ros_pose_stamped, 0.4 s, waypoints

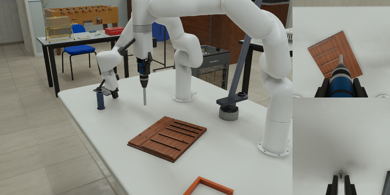R 418 -561 32, -24 -4 -97, 19 -98 0, 10. L 492 -19 351, 0 0 -100, 0 -100 0, 37. Camera 1018 978 688, -44 -81 -39, -88 48 -3
right_pose: {position: {x: 0.4178, y: -0.5610, z: 0.0323}, orientation: {x: 0.988, y: 0.095, z: -0.121, w: 0.011}}
right_gripper: {position: 0.0100}
left_pose: {position: {x: 0.4919, y: -0.0194, z: 0.3514}, orientation: {x: -1.000, y: 0.002, z: 0.001, w: 0.001}}
left_gripper: {position: 0.0373}

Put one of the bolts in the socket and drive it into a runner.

right_pose: {position: {x: 0.4178, y: -0.5609, z: 0.0263}, orientation: {x: 0.989, y: 0.088, z: -0.119, w: 0.010}}
left_pose: {position: {x: 0.4918, y: -0.0195, z: 0.3535}, orientation: {x: -1.000, y: 0.002, z: 0.001, w: 0.000}}
left_gripper: {position: 0.0275}
